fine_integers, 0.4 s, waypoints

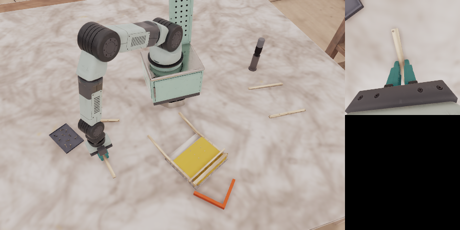R 276 -403 15, 0 0 -100, -24 97 0, 14. Camera 901 -280 1010, -59 19 -78, 30 95 0
27619,-40289,1479,3867,-31162,-1,1399

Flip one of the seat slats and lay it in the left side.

27619,-40284,1979,3865,-31170,-6,883
